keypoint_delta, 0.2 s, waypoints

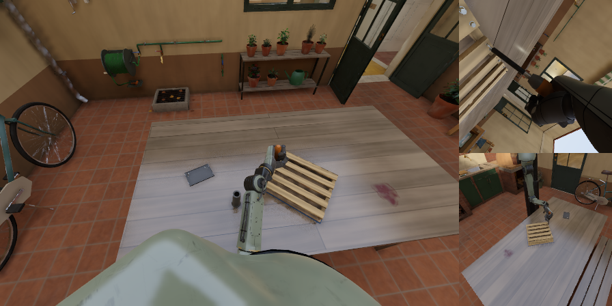R 290 627 516, 97 3 26, -26 6 96, 0, tips 44 76 123, 27 49 77, 7 48 77, -14 45 71. Base. Head 50 50. Camera 845, 0 77 64, 100 0 0

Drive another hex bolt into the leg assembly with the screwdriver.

R502499502500502500500502500t499502499i500507493m500508496r500502498 B500500500 E499500
